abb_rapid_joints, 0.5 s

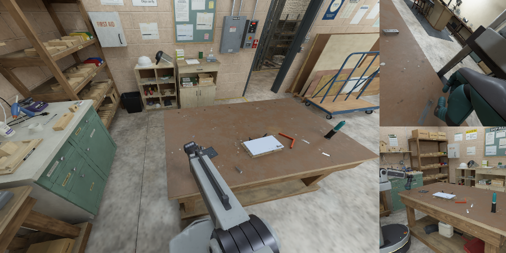R joints -8 74 13 -12 -110 161, 425 1 52, 0 0 -100, -90 -44 0, 0, tips 17 34 103, 18 61 104, 6 36 87, -9 31 78, -18 32 70. Torso joints 645. Base. Camera 36 156 872, 73 -13 -67, -18 -98 0
MoveAbsJ [-7.6,74.3,12.5,-11.8,-109.6,160.8], vmax, fine, tool0;
g_MoveTo 0.0;
Set_thumb [17.3,34.2,103.5];
Set_index [18.4,61.3,104.5];
Set_middle [6.3,36.2,86.9];
Set_ring [-8.7,31.4,78.2];
Set_little [-17.9,32.3,70.3];
Set_torso [645.0];
Set_base [0.0,0.0,0.0];

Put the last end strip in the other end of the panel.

MoveAbsJ [-7.5,73.2,16.3,-11.8,-108.6,161.0], vmax, fine, tool0;
Set_thumb [17.2,34.0,103.5];
Set_index [18.0,61.4,104.4];
Set_middle [6.4,36.3,86.1];
Set_ring [-8.8,31.1,77.3];
Set_little [-17.9,32.4,70.6];
